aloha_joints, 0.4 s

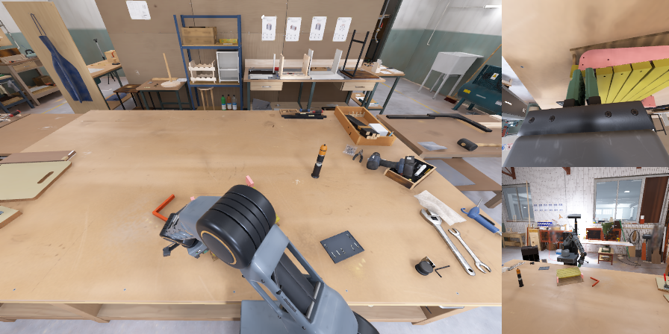R joints -57 40 101 -23 52 133, 350 336 841, 17 -30 -94, 86 50 -1, 6. Torso joints 470. Base. Camera 25 167 1507, 76 1 -65, 1 -100 0
[-0.989, 0.690, 1.755, -0.395, 0.906, 2.313, 0.07, 0.470, 0.000, 0.000, 0.000]

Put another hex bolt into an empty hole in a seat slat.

[-0.988, 0.703, 1.756, -0.400, 0.894, 2.320, 0.00, 0.470, 0.000, 0.000, 0.000]
